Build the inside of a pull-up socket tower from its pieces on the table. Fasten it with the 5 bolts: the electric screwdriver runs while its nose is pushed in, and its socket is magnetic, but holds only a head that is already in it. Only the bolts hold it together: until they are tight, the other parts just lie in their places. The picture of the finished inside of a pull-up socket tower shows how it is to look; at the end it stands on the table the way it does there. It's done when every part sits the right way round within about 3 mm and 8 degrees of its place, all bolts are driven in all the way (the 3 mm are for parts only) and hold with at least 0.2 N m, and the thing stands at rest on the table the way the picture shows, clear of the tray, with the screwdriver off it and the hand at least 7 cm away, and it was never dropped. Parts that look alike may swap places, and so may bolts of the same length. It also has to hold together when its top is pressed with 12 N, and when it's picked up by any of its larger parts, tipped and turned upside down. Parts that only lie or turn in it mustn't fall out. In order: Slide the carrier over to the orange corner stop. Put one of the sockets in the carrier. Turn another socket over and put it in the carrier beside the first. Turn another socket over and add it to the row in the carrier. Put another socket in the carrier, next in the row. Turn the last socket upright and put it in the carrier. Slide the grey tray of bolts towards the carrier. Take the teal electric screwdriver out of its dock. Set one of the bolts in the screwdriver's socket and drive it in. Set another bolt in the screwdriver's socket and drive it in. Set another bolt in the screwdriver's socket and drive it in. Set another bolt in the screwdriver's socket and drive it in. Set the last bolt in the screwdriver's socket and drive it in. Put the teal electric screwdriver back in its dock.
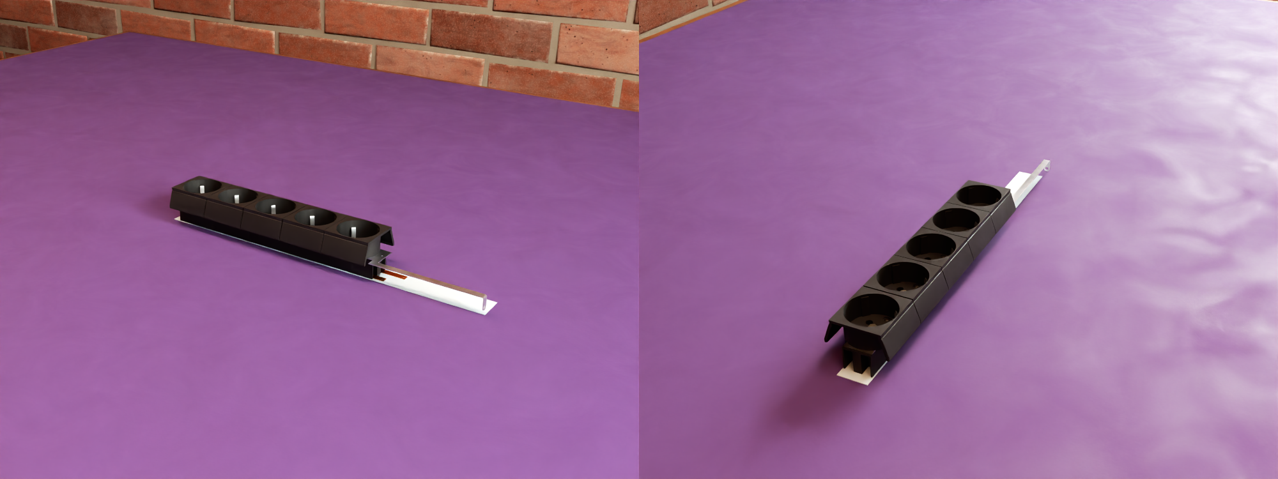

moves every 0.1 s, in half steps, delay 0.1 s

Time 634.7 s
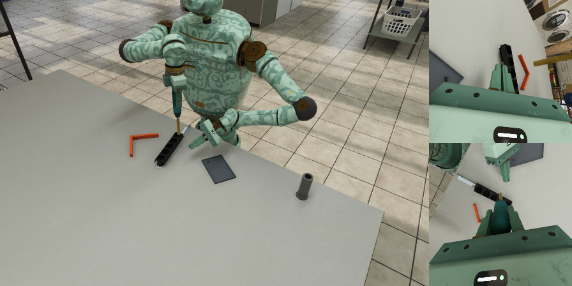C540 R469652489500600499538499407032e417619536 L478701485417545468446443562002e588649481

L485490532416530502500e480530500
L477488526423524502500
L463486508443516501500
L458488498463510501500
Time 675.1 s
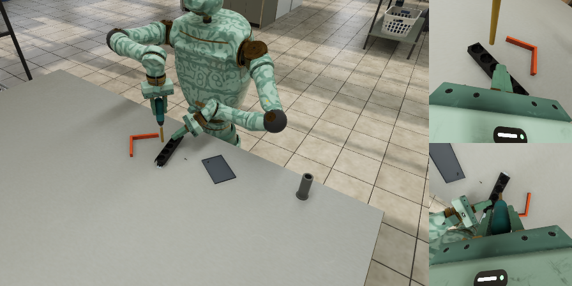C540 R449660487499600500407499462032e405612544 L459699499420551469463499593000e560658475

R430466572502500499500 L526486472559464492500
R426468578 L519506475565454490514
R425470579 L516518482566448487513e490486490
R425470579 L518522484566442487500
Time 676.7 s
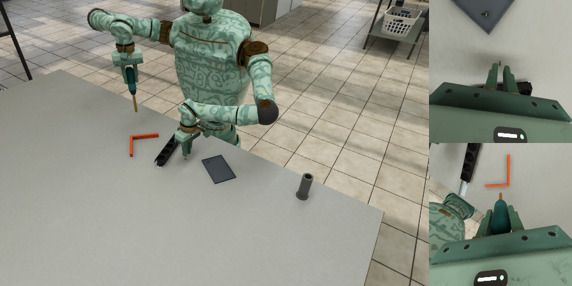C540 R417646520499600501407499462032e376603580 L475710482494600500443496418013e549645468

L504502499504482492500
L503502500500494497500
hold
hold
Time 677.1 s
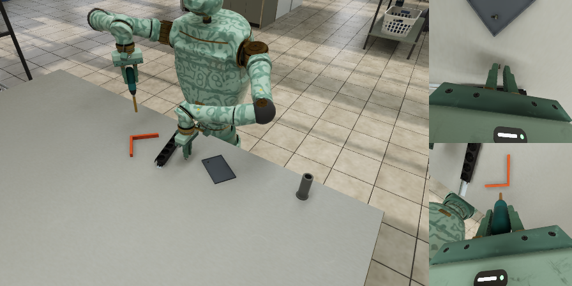C540 R417646520499600501407499462032e376603580 L476711482499600502454501411013e546644468

hold
hold
L500498500
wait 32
L501500502
L501506502
L501514502
L501524502
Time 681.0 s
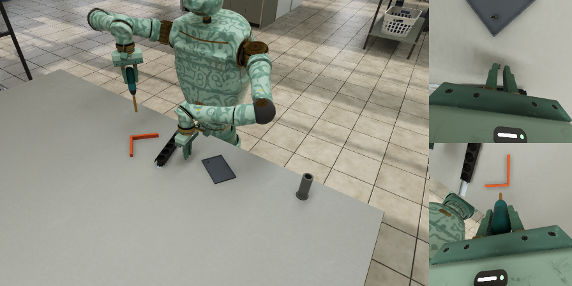C540 R417646520499600501407499462032e376603580 L476711482499600502454501411013e546644468

L500528500
L500524500
L500516500
L501508502
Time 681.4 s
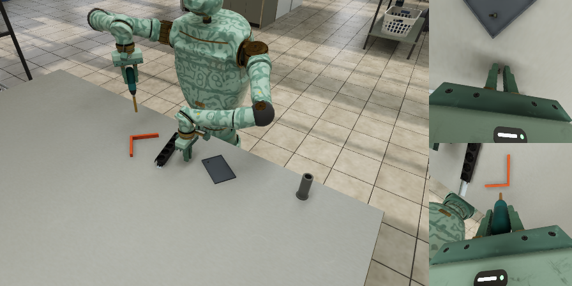C540 R417647520499600501407499462032e376603580 L476717482499600502454501411013e546647469

L501504502
hold
hold
L500500500500500500487
hold
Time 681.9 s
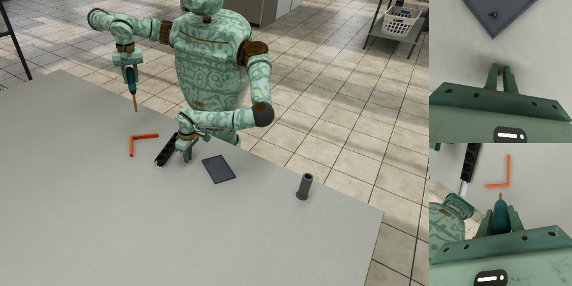C540 R417646520499600501407499462032e376603580 L476718482499600502454501411013e546648469

hold
hold
hold
hold
hold
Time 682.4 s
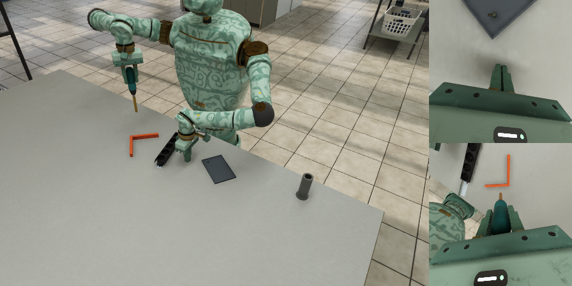C540 R417647520499600501407499462032e376603580 L476718482499600502454501411002e546648469

L501500502
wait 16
R508496497e501506492 L501492502
R517496492 L501480502
R534498481 L498456501501498507500
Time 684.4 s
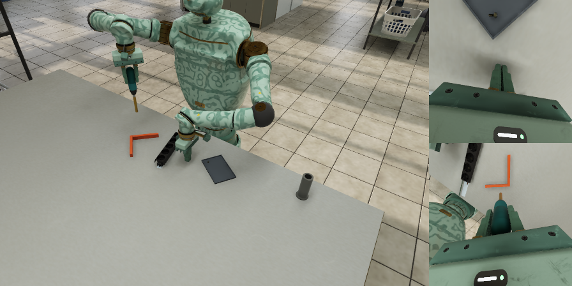C540 R418647520499600501407499462032e376603579 L477717482499600502454501411002e546648469

R549496472 L497432502501496514500
R561498465 L499434506503490530500
R563498461 L498452507507484548500
R565498460 L497470510511482560500
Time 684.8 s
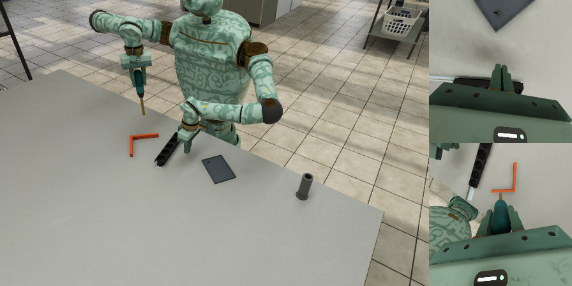C540 R428647513499600501407499462032e381601570 L476705483483598503459495409002e552643468

R565496462 L497480510512482564500
R563498464 L497482512513484566500
R562498462 L499480511515484565500
R562498462e549502452 L499480511516486563500
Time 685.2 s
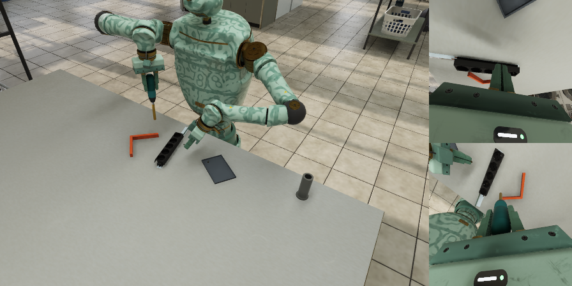C540 R442647505499600501407499462032e391599559 L476701485442581506474489404002e576648475

R562498462 L500480513519486564500e574500549
R562498459 L500480513522488564500
R565492460 L503474513521490562500
R563500461 L494482512516492553500
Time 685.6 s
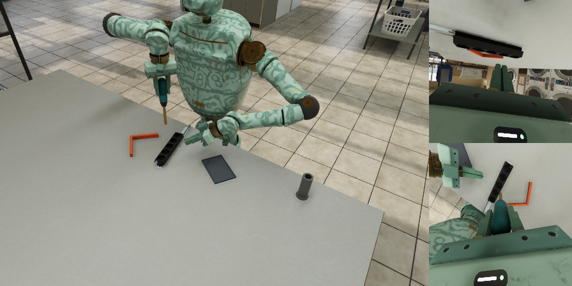C540 R455646496499600501407499462032e402598550 L475697487412547509487494401002e591649484

R558496457e562508462 L474480505514494540500
R547496466 L462484507510498525500e475524491
R534498479 L466490506
R518494491 L479492506
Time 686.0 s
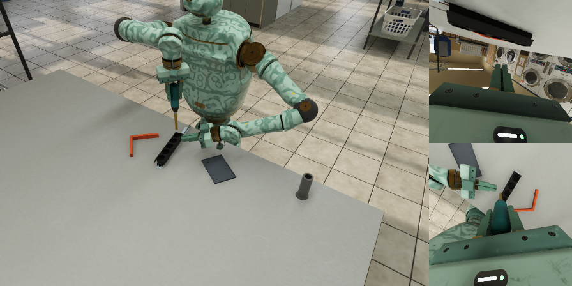C540 R466646488499600501407499462032e415599542 L470693488403523509491500400002e590652484

L494500502500498500500
L499500498
hold
hold
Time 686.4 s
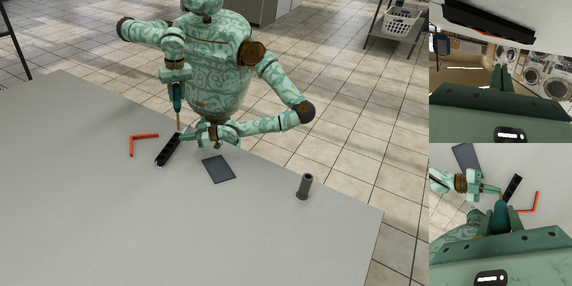C540 R467646488499600501407499462032e418599541 L468693489403522508492500400002e589655485

hold
hold
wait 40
R501508502
R503522500
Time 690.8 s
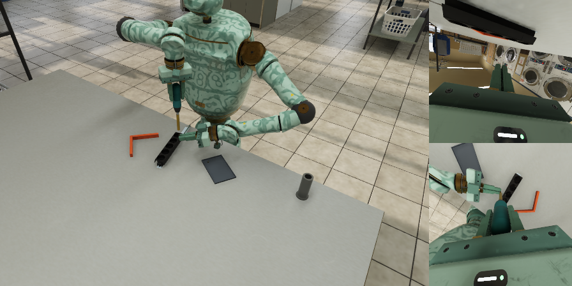C540 R467646488499600501407499462032e418599541 L468693489403522508492500400002e589655485

R501526502
R501520502
R500512503
hold
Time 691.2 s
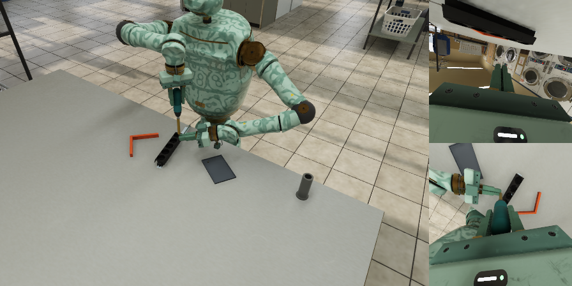C540 R467651488499600501407499462032e417602540 L468693489403522508492500400002e589655485

R501502502
hold
R501500502
R501500502
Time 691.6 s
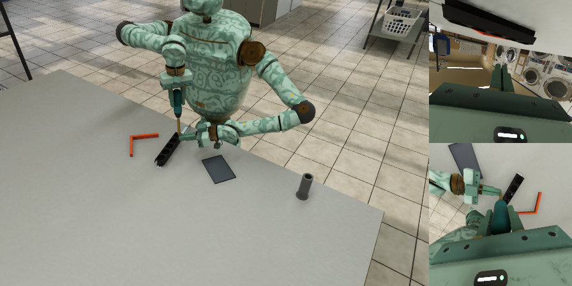C540 R468652488499600501407499462032e417603540 L468693489403522508492500400002e589655485

hold
hold
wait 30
R500500503499488498500
R501500502500472497500
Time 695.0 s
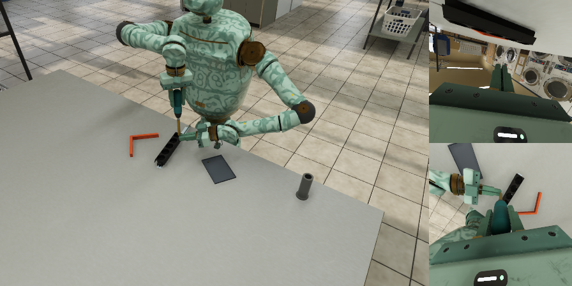C540 R468653488499600501407499462032e417603540 L468693489403522508492500400002e589655485

R500500500502462499500
R500500500502460499500
R501500502499460498500
R500500503499460498500
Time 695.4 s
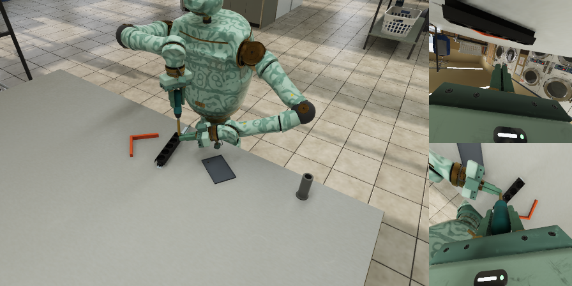C540 R468653488499600501419500441032e416606539 L468693489403523508492500400002e589655485

R501500502500460500500
R501498502502460499500
R501498502500460500500
R500498503499462498500
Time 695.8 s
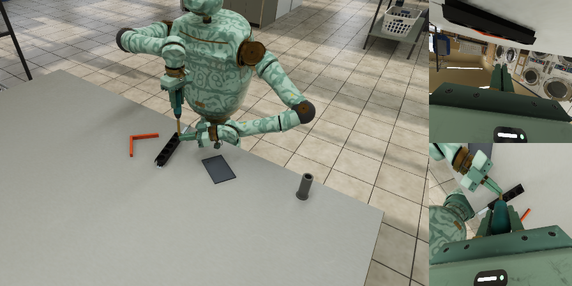C540 R468653488499600501440500420032e416609539 L468693489403522508492500400002e589655485

R501498502500462497500e501524494
R501498502502460499500 Le498492494
R503498500500460500500
R501496502499460498500
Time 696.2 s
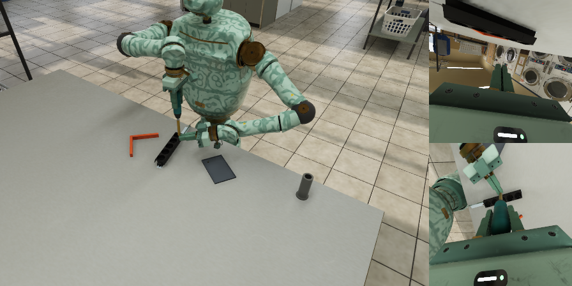C540 R468653488500600501465501406032e416613538 L468693489403522508491500400002e589655485

R501498504502460499500
R501498502500460497500
R501498502502460499500
R501498502502462499500
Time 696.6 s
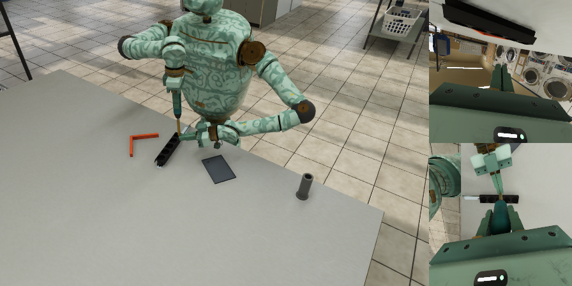C540 R469653488500600501494501400032e417616537 L468693489403522508492500400001e589654485

R501498502502460499500
R501498502502460499500
R501498502499464498500
R501496502499468498500
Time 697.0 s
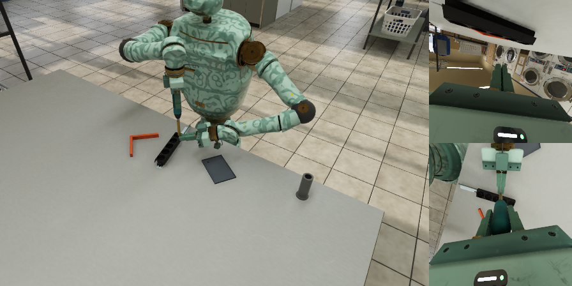C540 R469653488500600501523501403032e418619536 L468693489403522508492500400001e589654485

R500496503502480499500e500498500
R501498502502492499500
R501498502
hold
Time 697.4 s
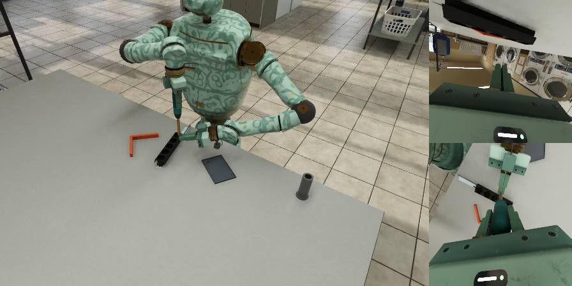C540 R469653488500600501538501407032e418619536 L468693489403522508492500400002e589654485

hold
hold
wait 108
L500500500500500500515
L500500500500500500509
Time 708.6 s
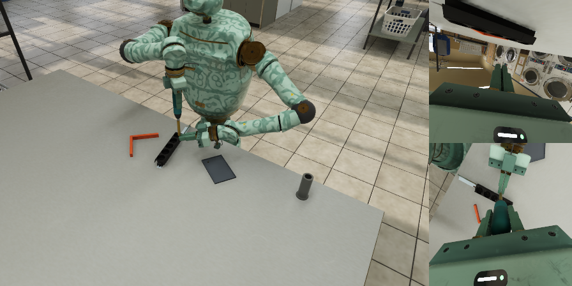C540 R469653488500600501537501407032e418619536 L468693489403522508492500400002e589654485

hold
L500498503
R498494501 L501502502
R496490501 L504514502
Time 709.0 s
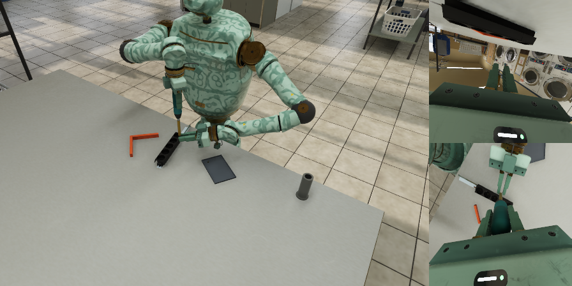C540 R469653488501600502538501407032e418620536 L468693489403522508492500400011e589654485

R493490501498500501500 L501522507499502496500
R487498500 L488520517498502491500
R486508501 L483516521499500486500
R484512499 L485514519499498483500
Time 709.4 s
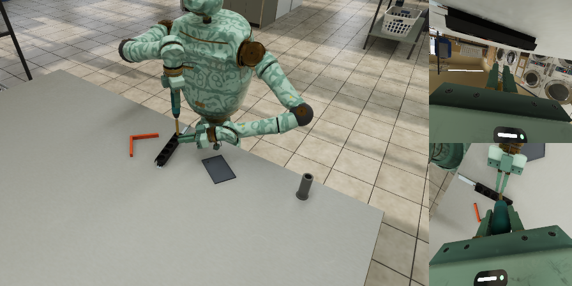C540 R467653488500600501537501407032e417619537 L467697491404526509490500400011e588658486

R486512498 L485512517498498481500
R484512499 L482514516498498481500
R476522498497500500500 L471518525499500473500
R462536497 L457528539498500461489
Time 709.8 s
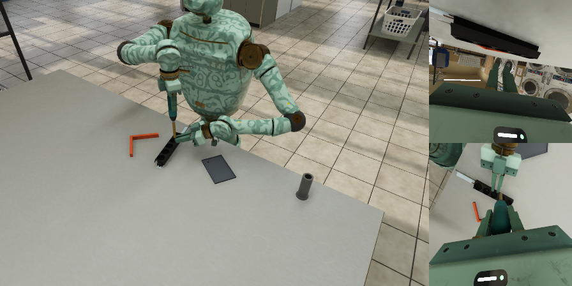C540 R464656488500600501538501407032e415622537 L463700495409540508491501400011e586672495

R452548494 L459530535497498464500
R452552494498500501500 L474530522497498477500
R469542496 L492526509
R487530500 L500516503
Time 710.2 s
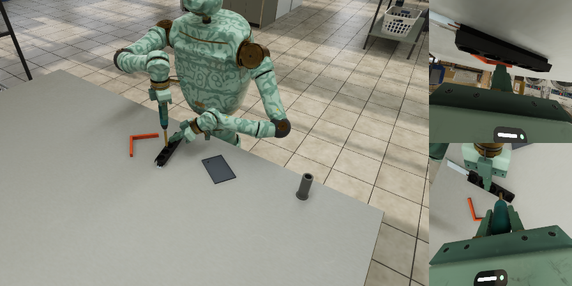C540 R454666486500600499537499407032e410631540 L456706500418557507492501400000e573681495

R496516501 L501508502
L502504503
R501498502 L500504503
L500506503
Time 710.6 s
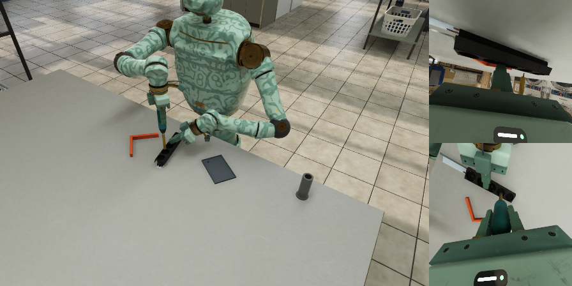C540 R453670486500600499537499407032e408635541 L456708501418557507492501400000e572681496

hold
hold
hold
hold
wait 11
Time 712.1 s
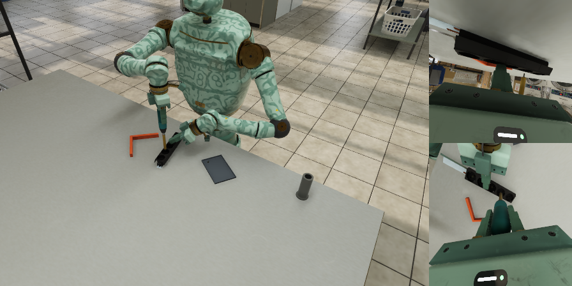C540 R453670486500600499537499407032e409635541 L456708501418557507492501400000e572682496

hold
hold
hold
hold
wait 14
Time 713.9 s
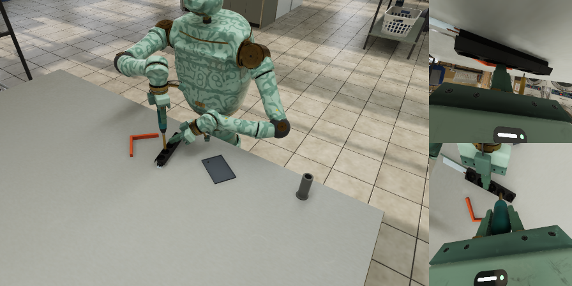C540 R453670486500600499537499407032e409635541 L456708501418557507492501400000e572682496

hold
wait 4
R500506500
R500518500
R501524502
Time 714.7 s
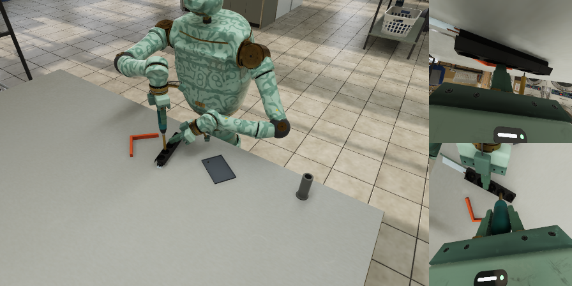C540 R453671486500600499537499407032e409635541 L456708501418557507492501400000e572682496

R501520502
R500510500
R500504500
R500502500
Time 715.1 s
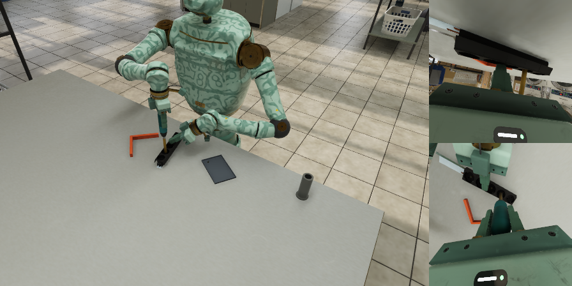C540 R454675486500600499537499407032e409638541 L456708501418557507492501400000e572682496

hold
hold
R500498497
hold
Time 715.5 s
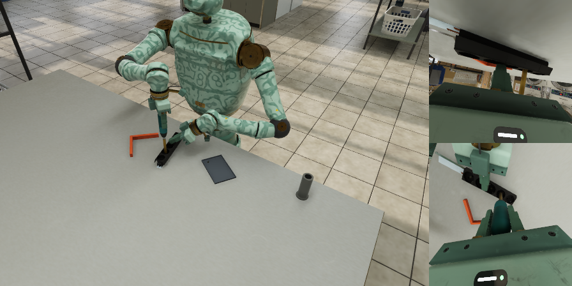C540 R454675486500600499537499407032e409639542 L456708501418557507492501400000e572682496

R502498499
R501498502
R501498504
R498498504
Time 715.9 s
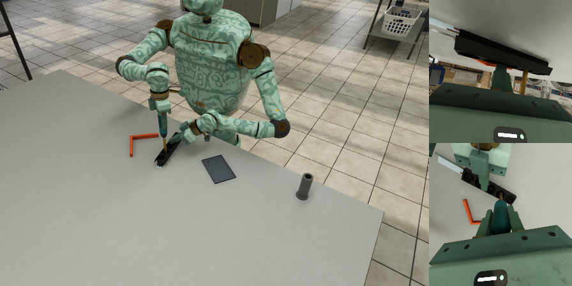C540 R454675486500600499537499407032e409639541 L456708501418557507492501400000e572682496

R497498502
R497498500
R499498498
R500498497
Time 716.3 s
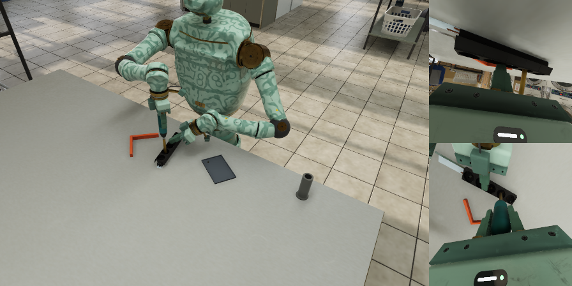C540 R453675486500600499537499407032e409639542 L456708501418557507492501400000e572682496

R502500499
R501500502
hold
hold
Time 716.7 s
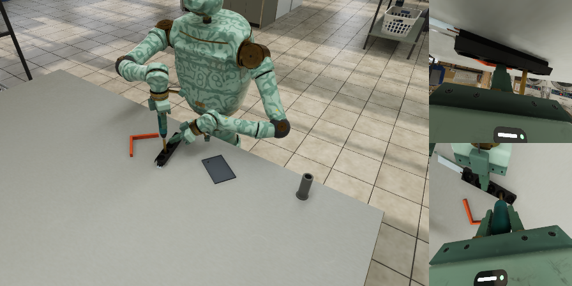C540 R453676486500600499537499407032e409639542 L456708501418557507492501400000e572682496

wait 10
R500500500
R500502500
R501504502
R501504502
R500506500
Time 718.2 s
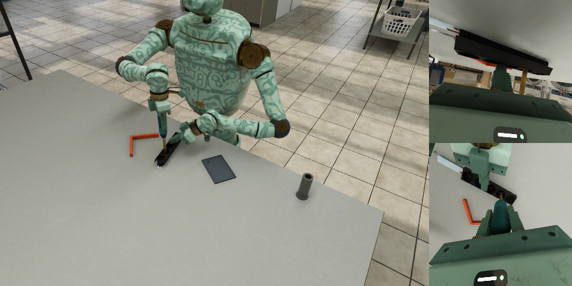C540 R453676486500600499538499407032e409640542 L456708501418557507492501400000e572682496

R500506500e504514502
R500508500
R500508500
R500508500
